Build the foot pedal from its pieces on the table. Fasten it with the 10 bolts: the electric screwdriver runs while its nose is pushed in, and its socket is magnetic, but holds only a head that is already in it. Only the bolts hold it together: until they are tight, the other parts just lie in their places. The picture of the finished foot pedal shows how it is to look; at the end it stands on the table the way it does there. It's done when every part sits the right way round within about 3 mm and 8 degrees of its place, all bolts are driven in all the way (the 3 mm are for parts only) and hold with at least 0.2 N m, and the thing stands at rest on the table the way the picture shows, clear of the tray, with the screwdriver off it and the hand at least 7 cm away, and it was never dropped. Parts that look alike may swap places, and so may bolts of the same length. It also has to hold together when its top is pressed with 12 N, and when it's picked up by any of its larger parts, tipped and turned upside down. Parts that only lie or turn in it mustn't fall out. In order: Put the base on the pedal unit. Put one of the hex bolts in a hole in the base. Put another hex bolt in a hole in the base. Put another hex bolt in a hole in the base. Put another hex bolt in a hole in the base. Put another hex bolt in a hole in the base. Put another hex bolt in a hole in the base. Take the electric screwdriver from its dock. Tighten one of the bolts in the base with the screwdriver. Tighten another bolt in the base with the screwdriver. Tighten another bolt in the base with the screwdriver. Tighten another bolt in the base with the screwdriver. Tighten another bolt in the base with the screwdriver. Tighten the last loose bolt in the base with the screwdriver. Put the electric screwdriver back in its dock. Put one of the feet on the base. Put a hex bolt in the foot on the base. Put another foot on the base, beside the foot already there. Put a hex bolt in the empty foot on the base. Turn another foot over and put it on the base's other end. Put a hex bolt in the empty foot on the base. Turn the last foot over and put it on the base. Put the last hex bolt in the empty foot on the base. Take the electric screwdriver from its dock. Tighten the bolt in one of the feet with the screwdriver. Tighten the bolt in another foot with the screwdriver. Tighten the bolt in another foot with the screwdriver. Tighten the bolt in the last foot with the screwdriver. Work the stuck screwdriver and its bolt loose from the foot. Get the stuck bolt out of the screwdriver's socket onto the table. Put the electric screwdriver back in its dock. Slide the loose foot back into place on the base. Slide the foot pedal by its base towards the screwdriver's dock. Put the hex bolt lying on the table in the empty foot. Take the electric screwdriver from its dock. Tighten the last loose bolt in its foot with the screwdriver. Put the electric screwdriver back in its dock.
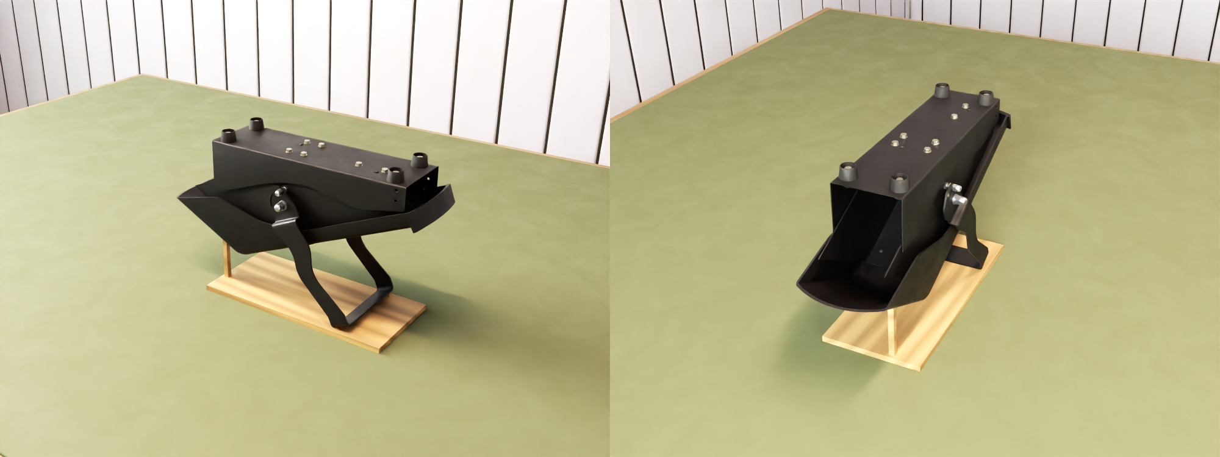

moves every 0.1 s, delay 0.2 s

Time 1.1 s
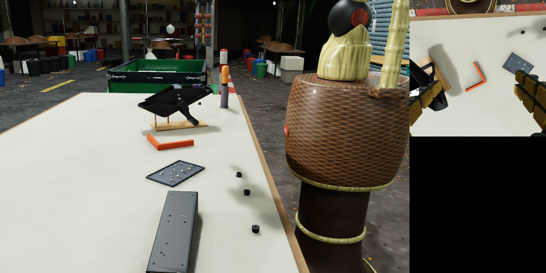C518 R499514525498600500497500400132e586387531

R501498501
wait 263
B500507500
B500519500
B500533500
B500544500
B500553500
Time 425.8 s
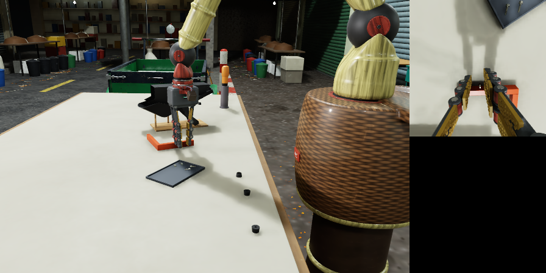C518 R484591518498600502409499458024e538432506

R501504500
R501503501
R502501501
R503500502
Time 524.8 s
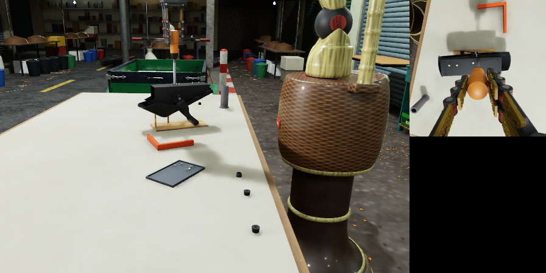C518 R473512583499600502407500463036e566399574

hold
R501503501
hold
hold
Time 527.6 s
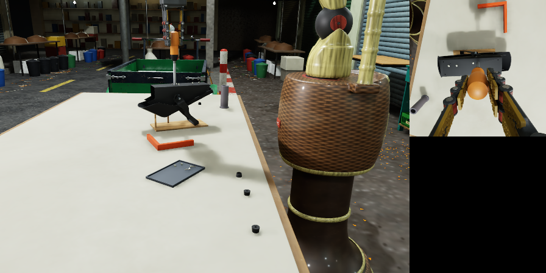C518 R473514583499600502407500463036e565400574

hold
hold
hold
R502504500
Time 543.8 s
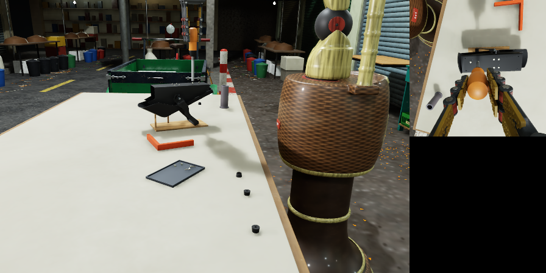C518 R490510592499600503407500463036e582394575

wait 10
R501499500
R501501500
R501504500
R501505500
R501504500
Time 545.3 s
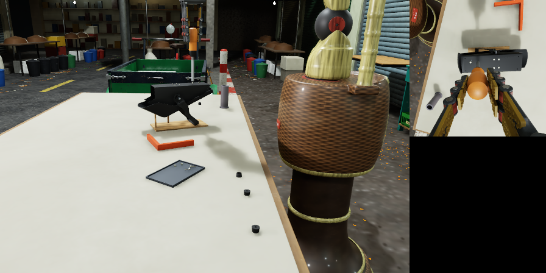C518 R490511591499600503407500463036e581394575

R501505501
R501506501
R501504501
hold
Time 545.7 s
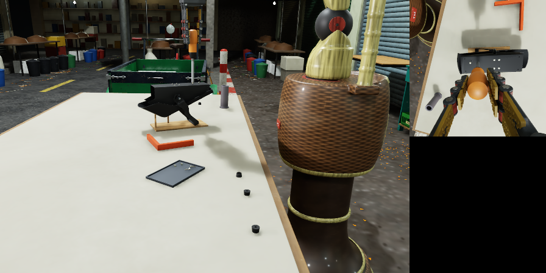C518 R490512591499600503407500463036e580395575

hold
hold
R502503501
hold
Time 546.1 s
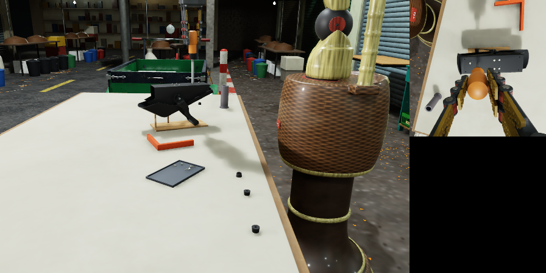C518 R490513591499600502407500463036e580395576

hold
hold
hold
R502503500
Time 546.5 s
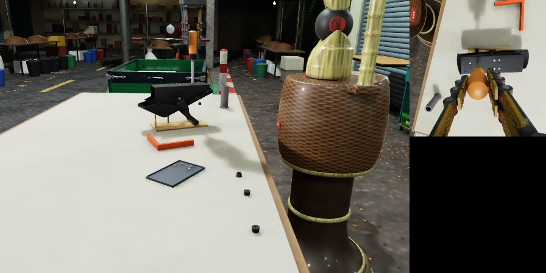C518 R490513591499600502407500463036e580395576

hold
hold
hold
hold
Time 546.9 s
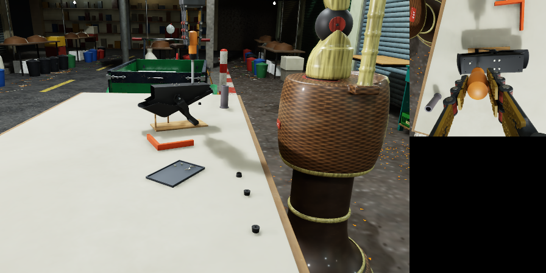C518 R490513591499600503407500463036e580395576

R502503501
hold
hold
hold
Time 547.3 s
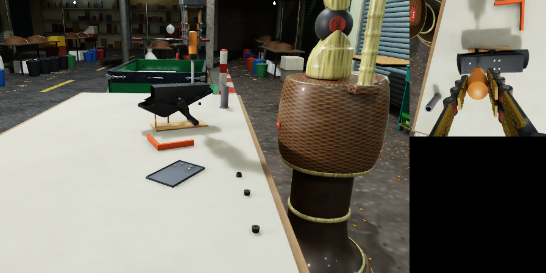C518 R490513591499600503407500463036e580395576

hold
hold
hold
hold
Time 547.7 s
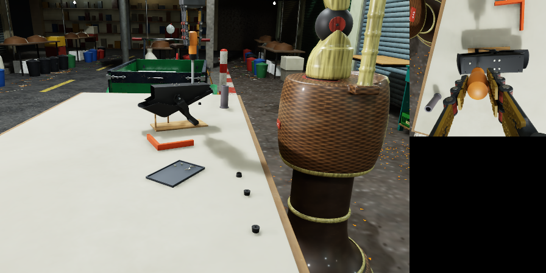C518 R490513591499600503407500463036e580395576

R502503501
hold
hold
hold
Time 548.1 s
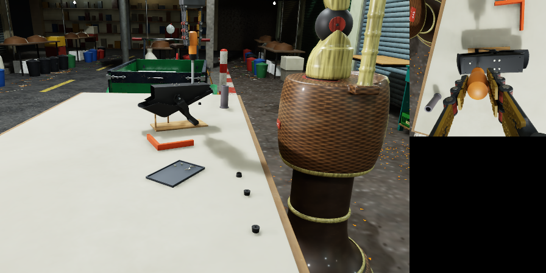C518 R490514591499600503407500463036e580395576

hold
R502503500
hold
hold
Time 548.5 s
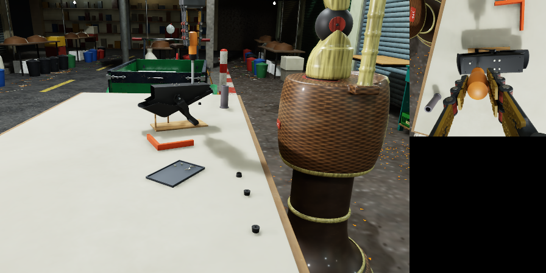C518 R490514591499600502407500463036e580395576

R502503501
hold
hold
hold
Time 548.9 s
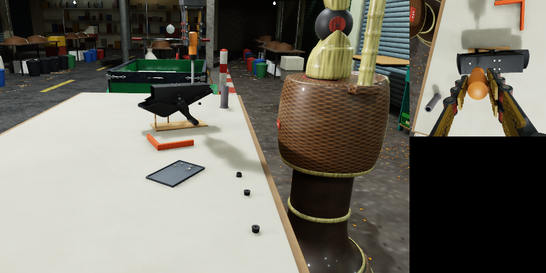C518 R490514591499600503407500463036e580395576

hold
hold
R502503501
hold
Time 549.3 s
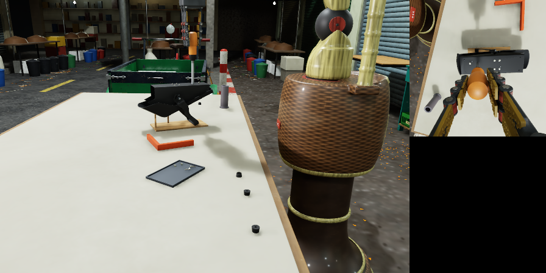C518 R490514591499600502407500463036e579395576

hold
hold
hold
hold
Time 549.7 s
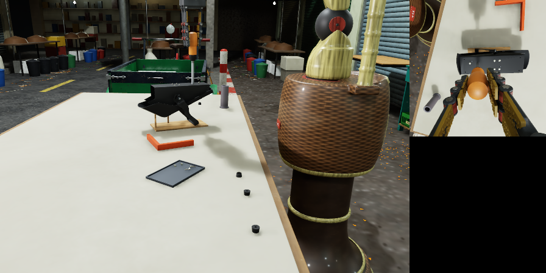C518 R490514591499600502407500462036e579395576

hold
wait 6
R502502500
R502497500
R502493501
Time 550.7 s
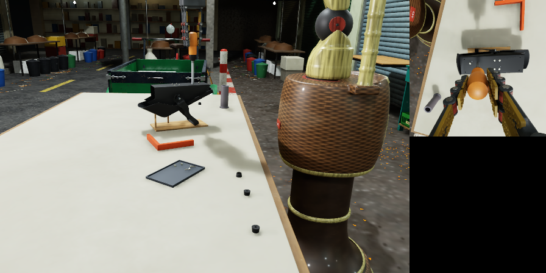C518 R490514591499600502407500463036e579395576

R502491501
R503490501
R505489502
R508491503
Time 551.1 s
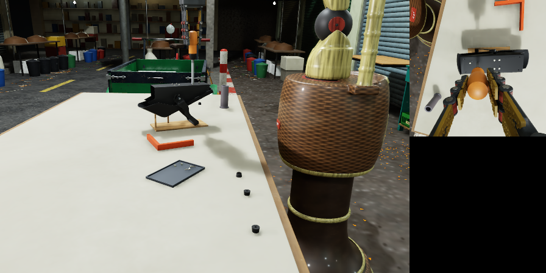C518 R490513591499600502407500463036e580395576

R512493506
R515495507499500500500
R515497507
R512498505
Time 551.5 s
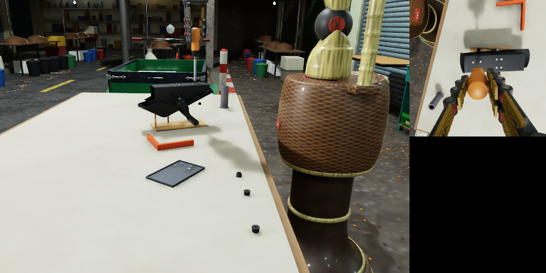C518 R493510593499600503407500463036e584394575

hold
hold
R501498500
hold
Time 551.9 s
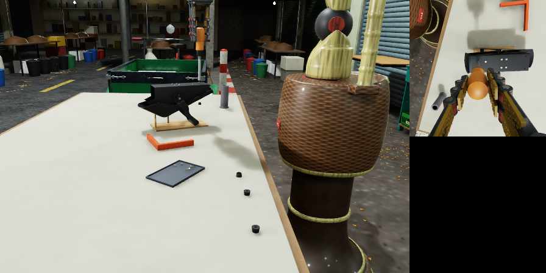C518 R497510594499600502407499463036e587393576

hold
hold
hold
hold
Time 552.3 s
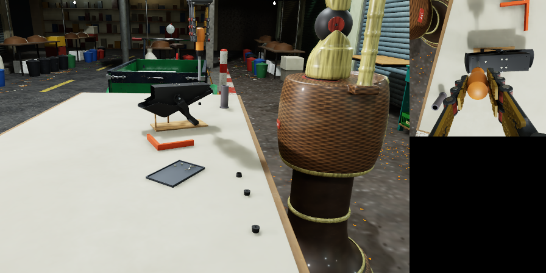C518 R497510594499600502407500463036e587393576

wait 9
R501498500
R501500501
R500502501
R501504501
R501504500
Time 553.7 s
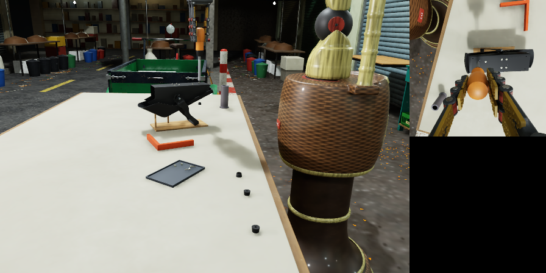C518 R497510594499600502407500463036e587393576

R501504500
R501506500
hold
hold
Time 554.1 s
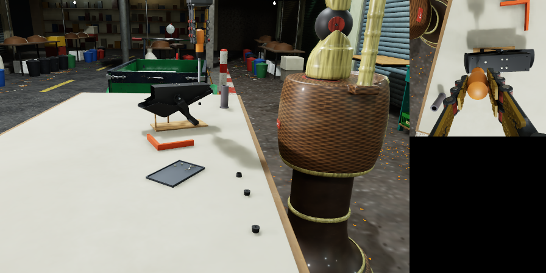C518 R497512594499600502407500463036e586393576

R502502501
hold
hold
R502503501
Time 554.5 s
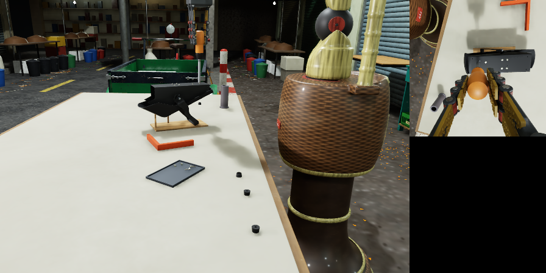C518 R497513594499600502407500463036e585394576

hold
hold
hold
hold
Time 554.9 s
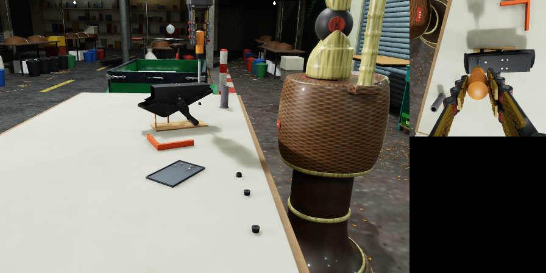C518 R497513594499600502407500463036e585394576

R501503500
hold
hold
hold
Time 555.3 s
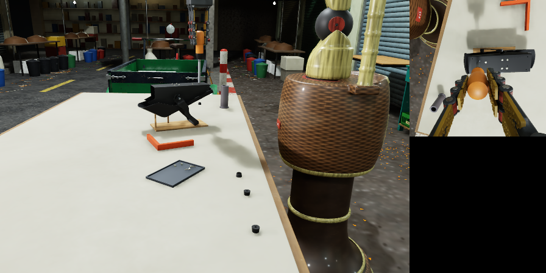C518 R497513594499600502407500463036e585394576

hold
R502503501
hold
hold
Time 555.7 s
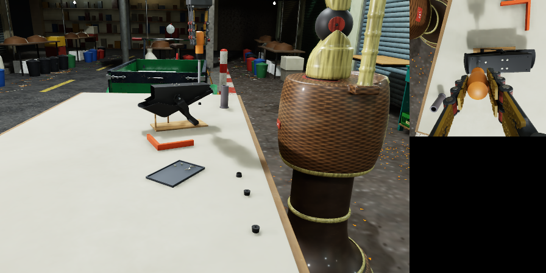C518 R497513594499600502407500463036e585394576

hold
hold
Re499505500
hold
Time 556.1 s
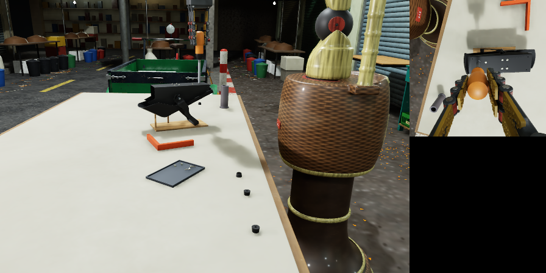C518 R497513594499600502407500463036e585394576

hold
R502502500
hold
hold
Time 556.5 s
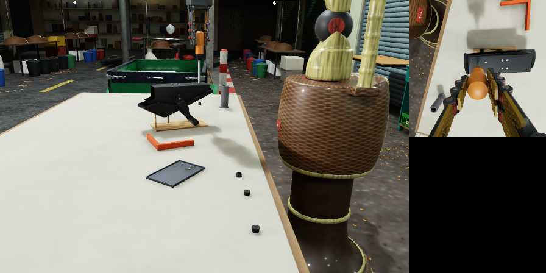C518 R497513594499600502407500463036e585395576

hold
R502503501
hold
hold
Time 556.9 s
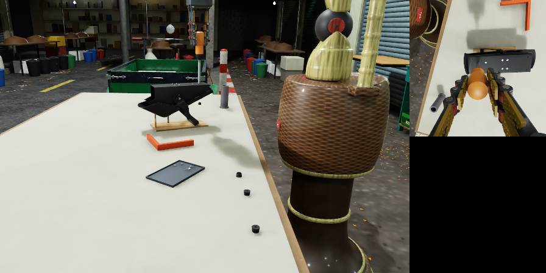C518 R497514594499600502407500463036e585395576

hold
hold
R501503500
hold
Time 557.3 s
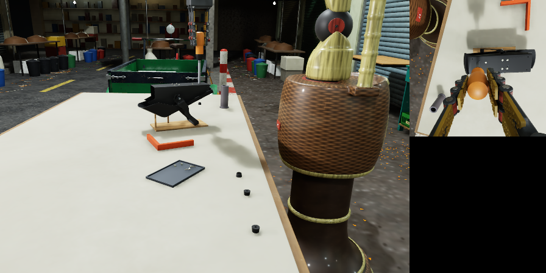C518 R497514594499600502407500463036e585395576

hold
R502503501
hold
hold
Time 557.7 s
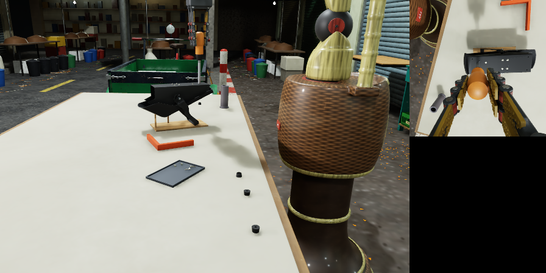C518 R497514594499600502407500463036e585395576

hold
hold
hold
hold
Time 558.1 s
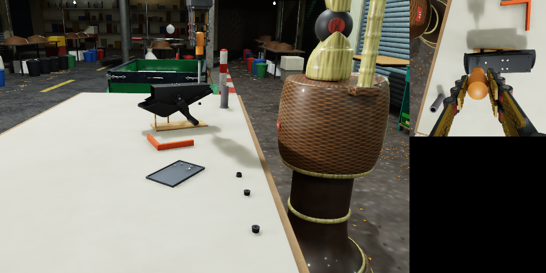C518 R497514594499600502407500462036e585395576

hold
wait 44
R502500500
R502495500
R502491500
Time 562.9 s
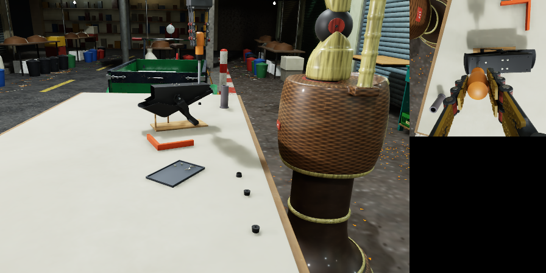C518 R497514594499600502407500463036e585395576

R502491500
R502487503
R504487506
R507486515
